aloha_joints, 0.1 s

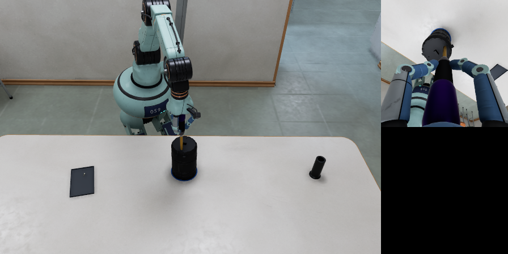R joints 16 23 72 4 77 94, 515 -139 284, -2 3 -100, -36 -93 -2, 21, tips 0 -20 146, 17 9 145, -15 8 145. Torso joints 205. Base. Camera 1316 -611 1109, -63 40 -66, 53 85 1
[0.280, 0.394, 1.256, 0.069, 1.349, 1.647, 0.15, 0.000, -0.020, 0.146, 0.017, 0.009, 0.145, -0.015, 0.008, 0.145, 0.205, 0.000, 0.000, 0.000]

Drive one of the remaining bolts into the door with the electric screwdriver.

[0.279, 0.398, 1.257, 0.066, 1.348, 1.649, 0.14, 0.003, 0.011, 0.127, -0.019, -0.015, 0.113, 0.016, -0.011, 0.120, 0.205, 0.000, 0.000, 0.000]
